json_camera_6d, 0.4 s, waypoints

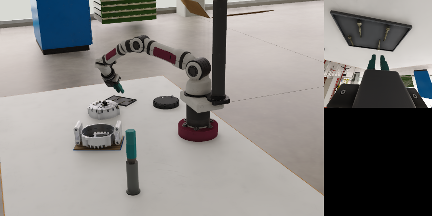R -219 -91 2335, 30 50 81, -90 -14 41, 13. Camera 1561, -2 -93 -36
{"arm": {"position": [-0.219, -0.091, 2.335], "rotation": [-0.321, 0.856, -0.405, -0.899, -0.141, 0.415], "gripper": 0.013}}

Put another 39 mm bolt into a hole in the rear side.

{"arm": {"position": [-0.219, -0.067, 2.345], "rotation": [-0.312, 0.857, -0.410, -0.905, -0.137, 0.403], "gripper": 0.013}}
